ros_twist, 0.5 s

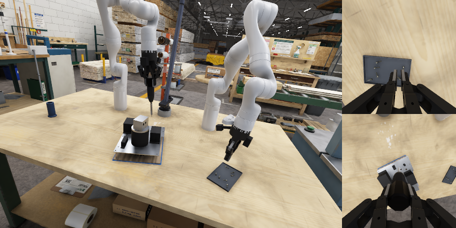R 317 4 307, 0 10 -99, 16 98 10, 34. L 444 440 76, 0 -13 -99, -93 36 -5, 8. Camera 1110 327 501, -89 -22 -39, -28 95 10

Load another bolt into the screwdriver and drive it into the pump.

right_twist: {linear: {x: -0.006, y: -0.017, z: -0.098}, angular: {x: -0.17, y: 0.00, z: 0.08}}
right_gripper: {position: 0.024}
left_twist: {linear: {x: -0.009, y: 0.030, z: -0.042}, angular: {x: 0.20, y: 0.00, z: -0.12}}
left_gripper: {position: 0.009}
